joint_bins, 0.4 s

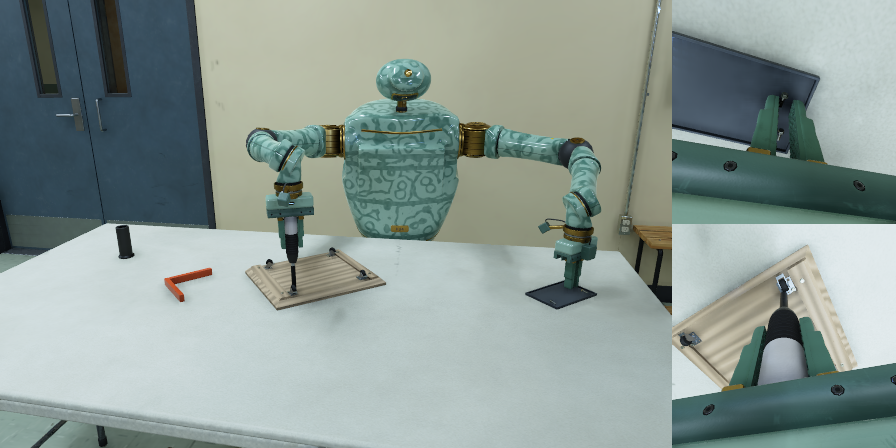R joints 113 36 -97 66 -119 110 -21, 643 -281 150, 0 1 -100, 27 -96 0, 31. L joints 101 60 -102 81 -115 89 -148, 561 427 18, 1 0 -100, -61 79 0, 12. Torso joints 202. Base. Camera 1825 -62 578, -95 -9 -30, -9 100 -2

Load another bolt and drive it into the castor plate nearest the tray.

128 128 128 128 128 128 128 2 126 127 128 126 129 126 128 28 128 128 128 128
